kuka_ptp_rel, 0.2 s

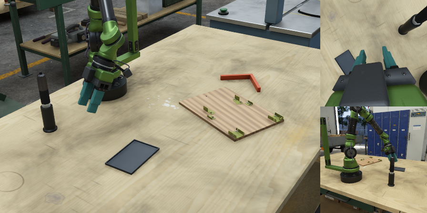R joints 42 6 4 130 -56 49 89, 201 -282 888, -14 -46 -88, -95 30 0, 50. Camera 1064 -1059 1503, -53 70 -48, 80 59 -2

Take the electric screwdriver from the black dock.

PTP_REL {A1 -0.56, A2 1.48, A3 -1.89, A4 -0.68, A5 -3.04, A6 7.23, A7 9.38}
